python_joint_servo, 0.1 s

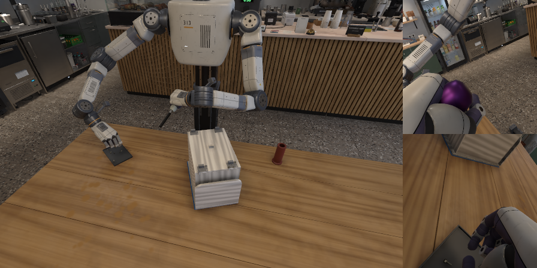R joints 24 58 -45 77 107 -57 -77, 465 -343 56, -6 9 -99, 37 93 6, 2, tips 17 35 106, 18 59 108, 7 44 74, -10 41 66, -21 39 59. L joints 27 13 -37 102 91 -94 -40, 333 -41 243, -47 -24 -85, 22 90 -37, 0, tips 37 -65 102, 20 -35 72, 5 -34 71, -9 -32 64, -21 -30 61. Torso joints 799. Base. Camera 1104 223 712, -77 -16 -62, -21 98 0
right.servo_j([0.411, 1.005, -0.783, 1.351, 1.874, -0.992, -1.338])
right.gripper.move(0.002)
right.move_thumb(0.017, 0.035, 0.106)
right.move_index(0.018, 0.059, 0.108)
right.move_middle(0.007, 0.044, 0.074)
right.move_ring(-0.010, 0.041, 0.066)
right.move_little(-0.021, 0.039, 0.059)
left.servo_j([0.472, 0.235, -0.651, 1.781, 1.584, -1.638, -0.703])
left.gripper.move(0.000)
left.move_thumb(0.037, -0.065, 0.102)
left.move_index(0.020, -0.035, 0.072)
left.move_middle(0.005, -0.034, 0.071)
left.move_ring(-0.009, -0.032, 0.064)
left.move_little(-0.021, -0.030, 0.061)
torso.move(0.799)
base.move(0.000, 0.000, 0.000)

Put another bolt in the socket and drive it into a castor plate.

right.servo_j([0.402, 0.985, -0.784, 1.324, 1.867, -0.983, -1.360])
right.gripper.move(0.001)
right.move_thumb(0.017, 0.035, 0.107)
right.move_middle(0.007, 0.044, 0.075)
right.move_little(-0.021, 0.039, 0.060)
left.servo_j([0.471, 0.233, -0.674, 1.791, 1.552, -1.632, -0.724])
left.move_thumb(0.034, -0.072, 0.098)
left.move_index(0.021, -0.043, 0.053)
left.move_middle(0.007, -0.045, 0.056)
left.move_ring(-0.010, -0.041, 0.056)
left.move_little(-0.021, -0.040, 0.048)
